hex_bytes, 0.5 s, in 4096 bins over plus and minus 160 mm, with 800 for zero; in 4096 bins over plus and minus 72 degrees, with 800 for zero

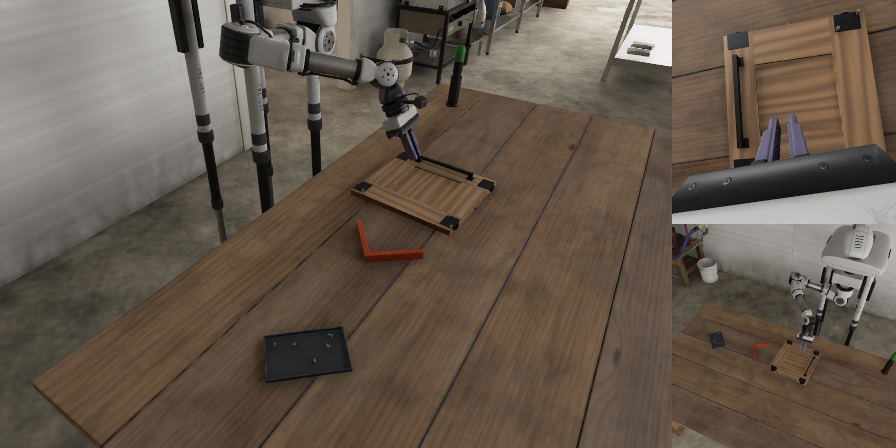R 214 588 1096, 41 88 -25, -52 0 -85, 12. Base. Camera 672, 0 60 80, 100 0 0

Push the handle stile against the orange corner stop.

8E66778ECA6692649CE4A800800800
